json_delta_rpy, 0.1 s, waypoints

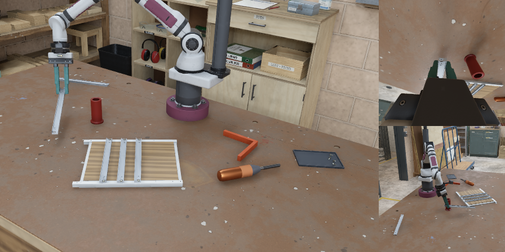R 324 -344 103, 23 20 -95, -64 77 0, 19. Camera 1260 739 690, -77 -44 -46, -52 85 6

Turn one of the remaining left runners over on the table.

{"arm": {"position": {"x": 0.0, "y": -0.1, "z": -10.2}, "grip": 0.22}}
